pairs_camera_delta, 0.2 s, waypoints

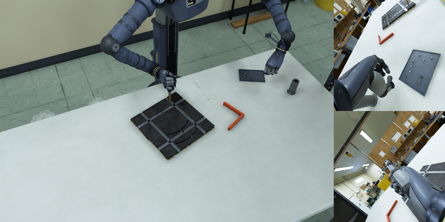R 74 -162 1661, 96 11 -26, -28 61 -75, 0, tips 66 95 80, 21 34 66, 5 30 59, -11 27 54, -28 41 72. L 568 -214 1870, 0 64 77, 61 -61 51, 0, tips 18 -36 106, 18 -58 107, 6 -43 74, -10 -40 66, -21 -39 60. Base. Camera 1369, 0 -64 -77

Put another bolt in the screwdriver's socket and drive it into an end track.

R: position x=+0 y=+0 z=+1 rotation rx=+0.0 ry=-0.2 rz=+0.2 thumb thumb_x=-2 thumb_y=+1 thumb_z=+0 index index_x=+0 index_y=+0 index_z=-2 middle middle_x=+0 middle_y=+2 middle_z=+0 ring ring_x=+0 ring_y=+1 ring_z=-3 little little_x=+0 little_y=+0 little_z=-2 | L: position x=+0 y=+0 z=+0 grip=+1 thumb thumb_x=+0 thumb_y=+0 thumb_z=+0 index index_x=+0 index_y=+0 index_z=+0 middle middle_x=+0 middle_y=+0 middle_z=+0 ring ring_x=+0 ring_y=+0 ring_z=+0 little little_x=+0 little_y=+0 little_z=+0
